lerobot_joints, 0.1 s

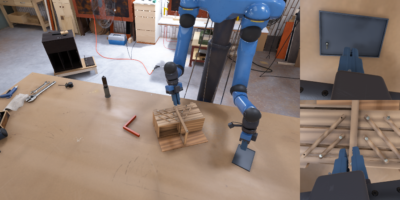R joints -16 27 104 21 -109 -35, 571 5 183, 22 41 -88, 88 -47 0, 11. L joints 23 25 88 -6 -103 62, 559 443 65, 12 17 -98, 99 -6 11, 2. Torso joints 604. Base. Camera 1336 359 948, -60 -44 -67, -58 81 -1
{"right_j1.pos": -16.3, "right_j2.pos": 26.6, "right_j3.pos": 104.2, "right_j4.pos": 20.7, "right_j5.pos": -109.3, "right_j6.pos": -35.2, "right_grip.pos": 12, "left_j1.pos": 22.9, "left_j2.pos": 24.7, "left_j3.pos": 88.0, "left_j4.pos": -6.0, "left_j5.pos": -103.0, "left_j6.pos": 62.4, "left_grip.pos": 2, "t1.pos": 604.5, "forward.pos": 0.0, "left.pos": 0.0, "turn_left.pos": 0.0}

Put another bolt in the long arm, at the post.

{"right_j1.pos": -15.7, "right_j2.pos": 30.7, "right_j3.pos": 98.9, "right_j4.pos": 26.1, "right_j5.pos": -108.2, "right_j6.pos": -41.0, "right_grip.pos": 12, "left_j1.pos": 20.9, "left_j2.pos": 26.7, "left_j3.pos": 88.6, "left_j4.pos": 2.1, "left_j5.pos": -106.0, "left_j6.pos": 68.4, "left_grip.pos": 0, "t1.pos": 604.5, "forward.pos": 0.0, "left.pos": 0.0, "turn_left.pos": 0.0}
